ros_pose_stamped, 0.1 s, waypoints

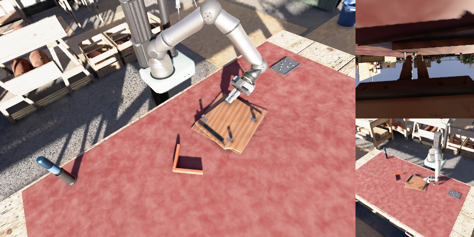R 512 124 38, -1 -88 -47, 100 0 -2, 9. Base. Camera 1001 -423 808, -57 27 -77, 58 80 -15
pose: {position: {x: 0.5116, y: 0.1236, z: 0.0379}, orientation: {x: 0.601, y: 0.611, z: -0.371, w: 0.358}}
gripper: {position: 0.0091}
base: {forward: 0.0000, left: 0.0000, turn_left: 0.000}

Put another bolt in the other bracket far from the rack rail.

pose: {position: {x: 0.5123, y: 0.1250, z: 0.0520}, orientation: {x: 0.601, y: 0.611, z: -0.371, w: 0.358}}
gripper: {position: 0.0095}
